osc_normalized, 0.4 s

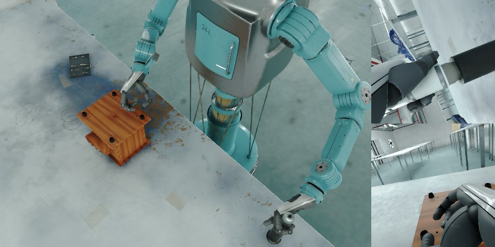R 454 -31 189, 20 79 -57, 97 -22 4, 15, tips 17 25 107, 17 68 108, 6 43 75. L 413 588 139, 66 62 -43, -70 71 -5, 0, tips 65 -96 79, 21 -40 84, 5 -40 75. Base. Camera 802 579 1042, -40 -44 -80, -74 67 1

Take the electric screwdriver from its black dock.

[0.000, 0.000, 0.000, 0.000, 0.000, 0.000, 0.68, 0.000, 0.000, 0.000, 0.000, 0.000, 0.000, 0.000, 0.000, 0.000, 0.002, 0.008, 0.040, 0.000, 0.000, 0.000, 1.00, 0.000, 0.000, 0.000, 0.000, 0.007, -0.004, 0.000, 0.001, -0.007, 0.000, 0.000, 0.000]
